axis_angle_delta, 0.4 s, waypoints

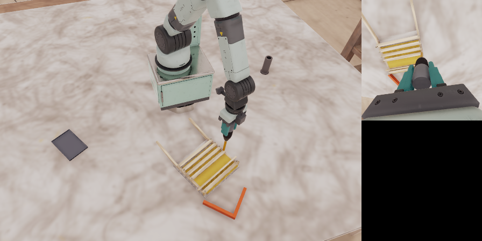R 373 80 191, -2 -1 -100, -40 91 0, 36. Camera 901 -280 1010, -59 19 -78, 30 95 0

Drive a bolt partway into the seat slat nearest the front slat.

position: 0.0 -0.1 0.4; rotation: 0.91 -0.41 -0.12 0.3; gripper: 0.0
